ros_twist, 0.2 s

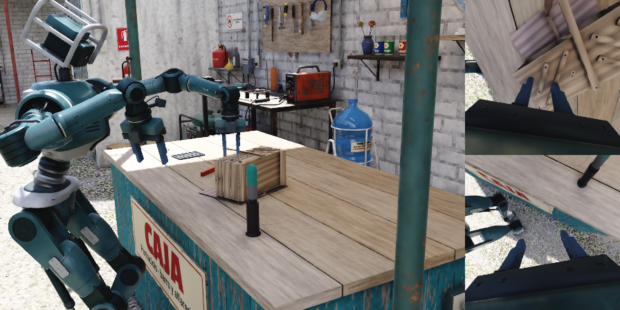R 391 -324 275, 11 32 -94, 94 -34 -1, 70. L 576 134 184, 0 0 -100, 99 11 0, 36. Base. Camera 719 -1607 599, -8 97 -24, 100 7 -3

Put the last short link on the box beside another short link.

right_twist: {linear: {x: 0.000, y: 0.000, z: 0.000}, angular: {x: 0.00, y: 0.00, z: 0.00}}
right_gripper: {position: 0.070}
left_twist: {linear: {x: 0.004, y: -0.017, z: 0.065}, angular: {x: 0.02, y: 0.04, z: 0.00}}
left_gripper: {position: 0.045}
cmd_vel: {linear: {x: 0.000, y: 0.000}, angular: {z: 0.00}}
